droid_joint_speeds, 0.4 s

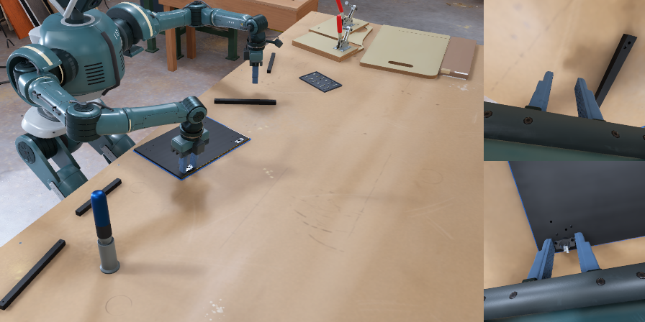R joints 91 24 -98 85 -80 85 -107, 472 -80 23, -15 3 -99, 22 97 0, 32. L joints 49 79 -43 98 -96 98 44, 406 474 64, 0 0 -100, 48 -88 0, 34. Torso joints 253. Base. Camera 1249 -1188 991, -39 72 -58, 87 48 2

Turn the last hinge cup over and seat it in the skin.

[0.00, 0.02, -0.01, 0.03, -0.05, -0.03, 0.01, 0.99, 0.00, 0.00, 0.00, 0.00, 0.00, 0.00, 0.00, 0.70, 0.000, 0.000, 0.000, 0.000]
